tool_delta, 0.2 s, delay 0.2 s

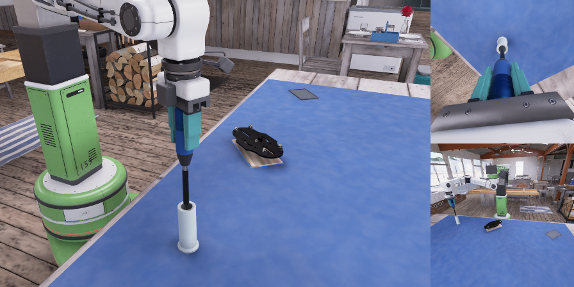R -57 285 576, 0 100 0, 66 0 -76, 34. Base. Camera 557, 0 46 89, 100 0 0

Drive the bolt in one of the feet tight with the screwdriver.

R500499490500500500466
